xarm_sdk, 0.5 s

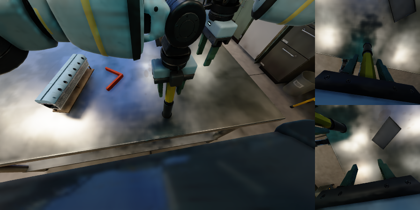R 530 -241 974, 0 0 -100, 100 0 0, 60. L 426 -93 925, -1 -1 -100, 0 -100 1, 54. Base. Camera 206 -11 1216, 51 -9 -85, -17 -99 0
right.set_servo_cartesian([530.0, -241.5, 973.9, 180.0, 0.1, 89.9])
right.set_gripper_position(461)
left.set_servo_cartesian([425.7, -92.6, 924.7, 179.6, 0.4, 0.0])
left.set_gripper_position(417)
base.move(0.0, 0.0, 0.0)

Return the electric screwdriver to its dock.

right.set_servo_cartesian([529.7, -241.2, 974.0, 179.9, 0.1, 89.9])
left.set_servo_cartesian([426.0, -93.8, 989.3, 179.6, 0.4, 0.0])
base.move(0.2, 0.2, 0.0)
